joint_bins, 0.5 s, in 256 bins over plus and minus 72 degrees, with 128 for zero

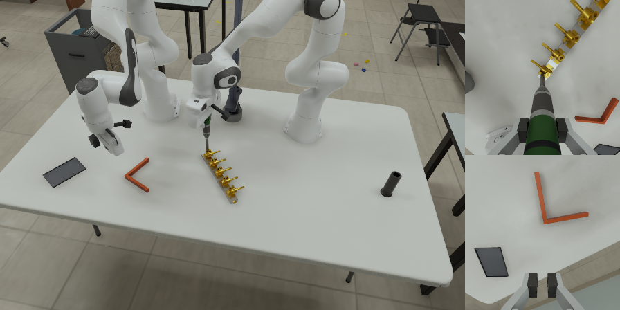R joints 41 -4 -44 146 -5 37 36, 510 -380 191, 0 0 -100, 58 82 0, 12. L joints -3 -1 63 140 2 40 -49, 302 -55 207, -1 0 -100, 96 -29 0, 31. Camera 1295 226 1075, -69 -12 -72, -19 98 2

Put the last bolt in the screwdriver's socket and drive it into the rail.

128 128 128 128 128 128 128 37 128 129 128 128 126 127 129 1
